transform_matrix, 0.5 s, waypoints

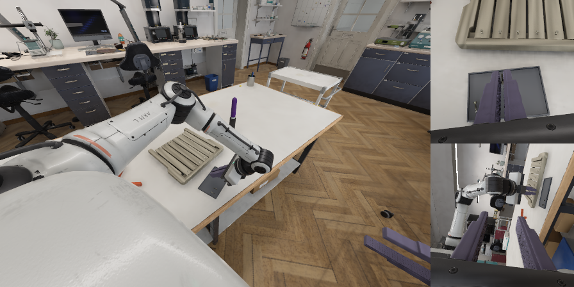R 433 -177 980, 0 100 0, 1 0 -100, 46. L 432 293 822, -8 67 -74, 99 15 3, 6. Base. Head 38 42. Camera 136 52 1348, 58 46 -67, 62 -78 0
right matrix: 1.000 0.005 -0.001 0.433 0.001 -0.001 1.000 -0.177 0.005 -1.000 -0.001 0.980; gripper: 0.046
left matrix: -0.132 0.988 -0.081 0.432 0.724 0.152 0.673 0.293 0.677 0.031 -0.736 0.822; gripper: 0.006
base: 0.000 0.000 0.000
head: 0.670 0.736

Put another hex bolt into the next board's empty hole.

left matrix: -0.467 0.878 -0.106 0.448 0.839 0.477 0.262 0.416 0.280 0.034 -0.959 0.830; gripper: 0.004
head: 0.673 0.736
